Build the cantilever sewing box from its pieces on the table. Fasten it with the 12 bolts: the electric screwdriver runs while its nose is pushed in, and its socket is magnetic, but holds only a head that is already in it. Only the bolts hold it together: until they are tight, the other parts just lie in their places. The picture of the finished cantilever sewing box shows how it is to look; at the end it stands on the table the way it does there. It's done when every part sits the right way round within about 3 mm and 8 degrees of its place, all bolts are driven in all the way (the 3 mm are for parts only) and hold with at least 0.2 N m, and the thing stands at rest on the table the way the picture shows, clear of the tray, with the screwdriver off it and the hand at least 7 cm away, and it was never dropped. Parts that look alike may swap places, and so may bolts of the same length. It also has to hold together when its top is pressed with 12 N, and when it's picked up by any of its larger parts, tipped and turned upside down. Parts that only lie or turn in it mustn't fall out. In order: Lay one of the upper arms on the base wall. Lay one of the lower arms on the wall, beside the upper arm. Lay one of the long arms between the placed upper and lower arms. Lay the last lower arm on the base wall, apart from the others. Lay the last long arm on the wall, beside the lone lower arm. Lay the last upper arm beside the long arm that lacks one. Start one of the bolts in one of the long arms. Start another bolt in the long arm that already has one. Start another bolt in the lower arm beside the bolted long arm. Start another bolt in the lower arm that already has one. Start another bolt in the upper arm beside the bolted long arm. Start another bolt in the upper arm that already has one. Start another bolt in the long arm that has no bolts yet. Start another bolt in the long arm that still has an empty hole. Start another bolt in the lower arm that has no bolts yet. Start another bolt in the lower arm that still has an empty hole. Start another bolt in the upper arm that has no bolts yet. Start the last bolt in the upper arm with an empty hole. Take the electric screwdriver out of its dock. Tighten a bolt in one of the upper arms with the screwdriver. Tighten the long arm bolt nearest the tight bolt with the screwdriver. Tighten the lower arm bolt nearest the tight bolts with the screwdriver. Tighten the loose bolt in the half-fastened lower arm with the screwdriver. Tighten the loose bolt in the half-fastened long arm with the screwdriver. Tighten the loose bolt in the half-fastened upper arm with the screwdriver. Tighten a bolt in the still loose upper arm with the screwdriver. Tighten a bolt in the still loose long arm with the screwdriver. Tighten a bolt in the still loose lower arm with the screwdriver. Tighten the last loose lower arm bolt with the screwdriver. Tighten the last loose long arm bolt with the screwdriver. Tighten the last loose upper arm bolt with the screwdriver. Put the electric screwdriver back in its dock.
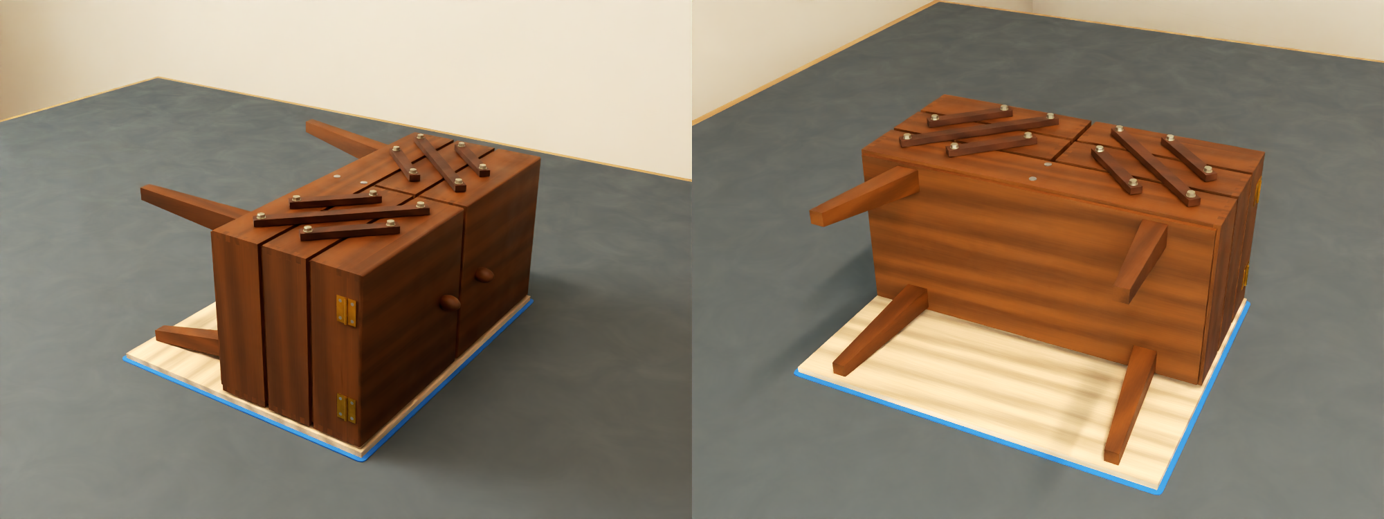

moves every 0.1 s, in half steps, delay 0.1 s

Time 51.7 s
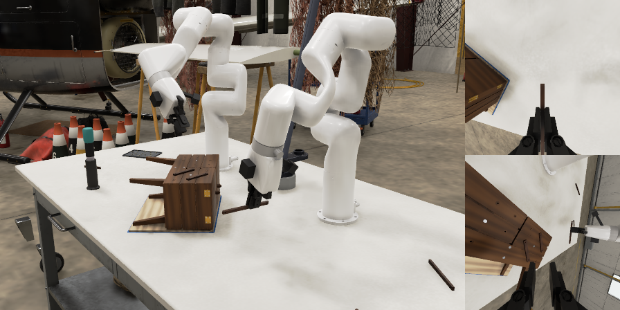C516 R462591643541571443542429443021e484521769 L512622565480594528549534420004e588521622

L456462595517498511500
L458462592515498510500
L457460594515498510500
L457460594518496510500
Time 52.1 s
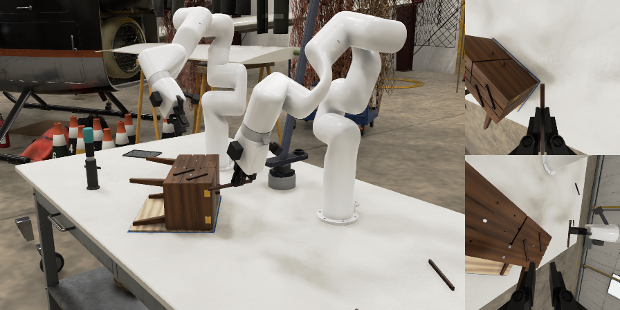C516 R462591643541571443541429443021e484521769 L503614585472589537548546425004e598522625

L459460595518498510500
L459456595517498511500
L457454594515498510500
L457458594515498510500
